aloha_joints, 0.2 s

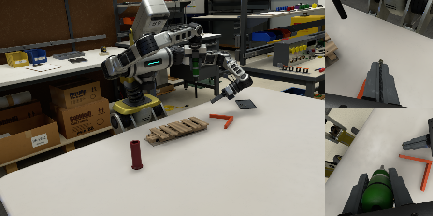R joints 115 -5 -83 85 -55 86 -45, 281 146 1046, -19 17 -97, 68 74 0, 31. L joints 66 66 -83 93 135 -94 47, 317 241 843, -57 -63 -53, -53 77 -35, 2. Torso joints 326. Base. Camera 1396 -961 1398, -74 58 -34, 63 77 -7
[1.158, 1.146, -1.447, 1.624, 2.356, -1.647, 0.814, 0.02, 2.014, -0.087, -1.453, 1.480, -0.954, 1.495, -0.778, 0.28, 0.326, 0.000, 0.000, 0.000]

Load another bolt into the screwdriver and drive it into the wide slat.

[1.151, 1.111, -1.480, 1.628, 2.449, -1.634, 0.938, 0.00, 2.016, -0.085, -1.449, 1.476, -0.951, 1.501, -0.783, 0.19, 0.325, 0.000, 0.000, 0.000]
